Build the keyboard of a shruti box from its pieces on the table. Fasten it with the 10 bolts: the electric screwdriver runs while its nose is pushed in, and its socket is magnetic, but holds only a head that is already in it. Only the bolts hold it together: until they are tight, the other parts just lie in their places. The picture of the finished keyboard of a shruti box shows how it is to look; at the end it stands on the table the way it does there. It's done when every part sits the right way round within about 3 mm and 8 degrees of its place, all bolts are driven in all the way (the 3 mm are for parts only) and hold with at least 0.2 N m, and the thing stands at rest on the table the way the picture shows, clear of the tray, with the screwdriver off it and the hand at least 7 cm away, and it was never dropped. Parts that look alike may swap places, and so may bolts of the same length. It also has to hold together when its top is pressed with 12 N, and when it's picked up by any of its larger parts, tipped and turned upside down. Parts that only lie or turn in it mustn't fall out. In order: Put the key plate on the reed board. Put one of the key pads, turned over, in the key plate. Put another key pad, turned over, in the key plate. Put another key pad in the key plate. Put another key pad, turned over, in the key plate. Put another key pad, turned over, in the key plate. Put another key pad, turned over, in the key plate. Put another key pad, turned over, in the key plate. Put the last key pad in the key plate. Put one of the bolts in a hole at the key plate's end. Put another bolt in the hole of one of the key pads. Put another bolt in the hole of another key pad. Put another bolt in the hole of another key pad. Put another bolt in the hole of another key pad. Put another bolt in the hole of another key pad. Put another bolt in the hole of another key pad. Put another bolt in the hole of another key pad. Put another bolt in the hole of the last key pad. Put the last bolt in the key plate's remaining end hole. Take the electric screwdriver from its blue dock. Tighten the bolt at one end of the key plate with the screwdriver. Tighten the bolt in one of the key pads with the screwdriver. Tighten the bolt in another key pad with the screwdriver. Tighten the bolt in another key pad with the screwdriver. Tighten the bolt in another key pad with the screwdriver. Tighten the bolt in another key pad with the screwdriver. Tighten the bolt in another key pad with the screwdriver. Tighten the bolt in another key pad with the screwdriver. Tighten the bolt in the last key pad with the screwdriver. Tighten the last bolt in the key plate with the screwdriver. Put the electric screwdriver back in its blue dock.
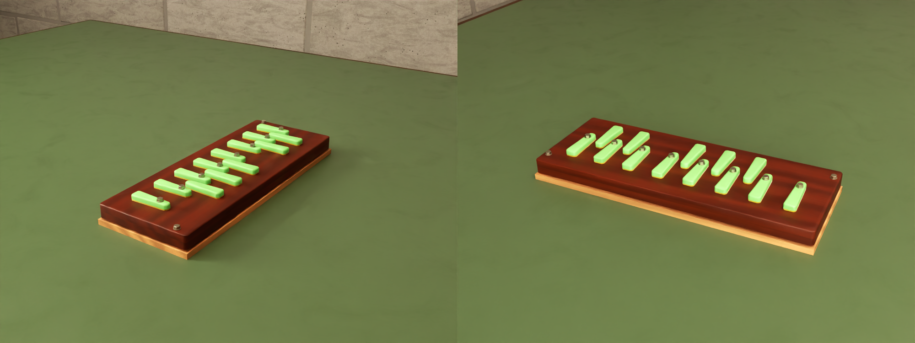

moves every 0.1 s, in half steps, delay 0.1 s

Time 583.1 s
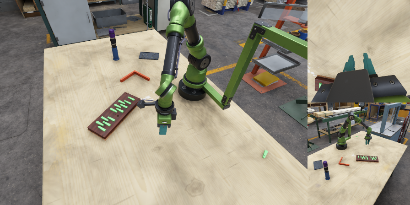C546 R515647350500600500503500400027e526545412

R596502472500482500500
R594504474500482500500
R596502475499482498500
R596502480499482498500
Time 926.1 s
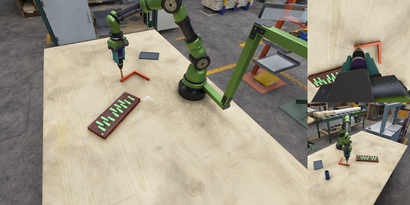C546 R450632460499600501563500578038e518546431

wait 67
R500498500
R498498501
R494494505
R492488506
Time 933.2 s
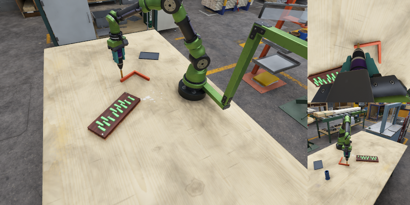C546 R450631461500600500563500578038e517546431

R492476506
R500466500
R510456490
R520456476
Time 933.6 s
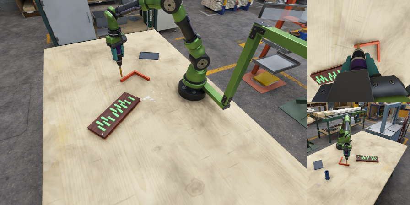C546 R450625460500600500563500578038e518545432

R528466460500496500500
R530478446501494502500
R530488432501492502500
R528494426502490499500
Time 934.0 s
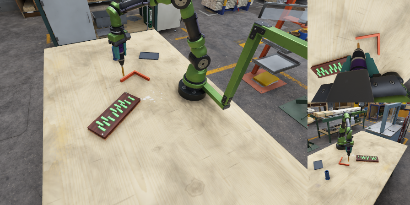C546 R456620450499600500560500580038e528540430

R525496422502490499500
R525496425501490502500
R524494428501490502500
R524494434500490500500
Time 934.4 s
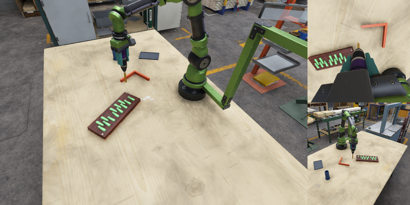C546 R461620434499600502554499584038e536538428

R516496451
R511498470500496500500
R503498488
hold
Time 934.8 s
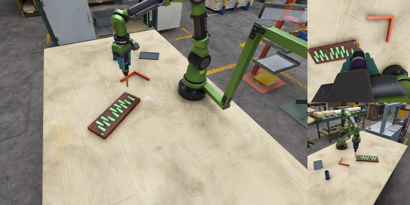C546 R464619426499600502551499586038e539537428

hold
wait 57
R499500498
R495506494
R493512487497500500500
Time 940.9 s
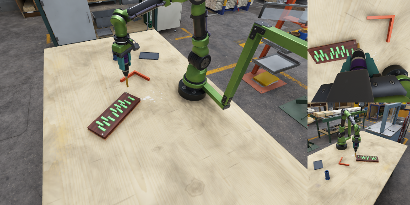C546 R464620426499600502551499586038e538537428

R490518483
R488520484
R492516489
R495508494
